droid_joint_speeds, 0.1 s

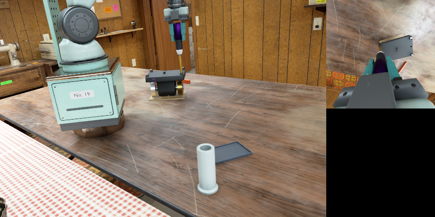R joints -27 23 11 112 -6 45 149, 347 226 275, 0 0 -100, -96 29 0, 35. Camera 243 -975 408, 0 94 -35, 99 -4 -10

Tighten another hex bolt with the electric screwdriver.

[0.00, 0.00, 0.00, 0.00, 0.00, 0.00, 0.00, 1.00]
